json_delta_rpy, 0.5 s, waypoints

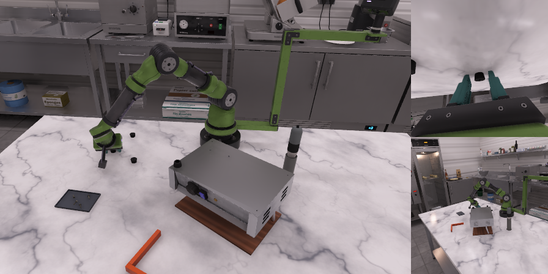R 109 -422 19, -65 -17 -74, 26 -97 0, 40. Camera 1017 -8 666, -85 -4 -53, -6 100 2

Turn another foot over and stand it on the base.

{"arm": {"position": {"x": 2.2, "y": 4.2, "z": 8.3}, "rotation": {"roll": 1.3, "pitch": -0.6, "yaw": 0.2}, "grip": 0.18}}
